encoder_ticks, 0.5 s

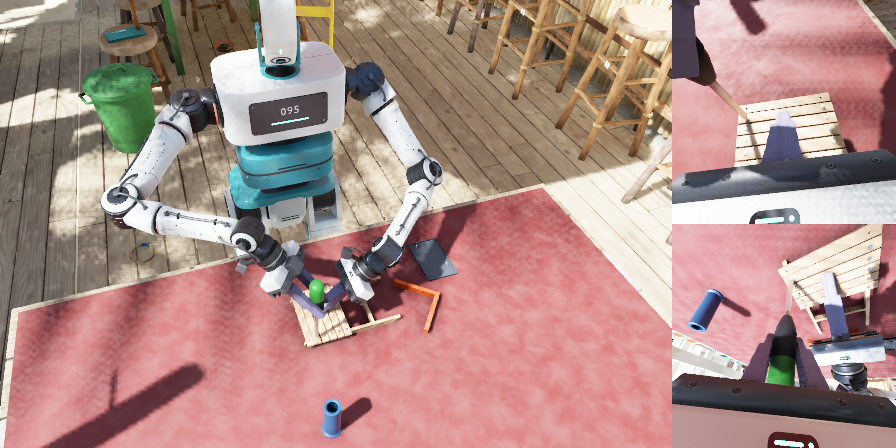R joints 74 41 -81 101 74 -51 6, 554 -44 172, 37 52 -77, -82 57 0, 35. L joints 44 25 -60 82 85 -58 125, 477 -33 40, 1 -72 -69, -100 0 -1, 0. Torso joints 373. Base. Camera 1231 -249 1186, -66 23 -72, 32 95 1
2888,2509,1124,3197,2888,1470,2114,35,2545,2335,1363,2981,3011,1391,3471,0,373,0,0,2048

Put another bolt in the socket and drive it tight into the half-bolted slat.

2885,2508,1123,3195,2886,1472,2113,0,2542,2332,1356,2972,3005,1389,3470,0,373,0,0,2048
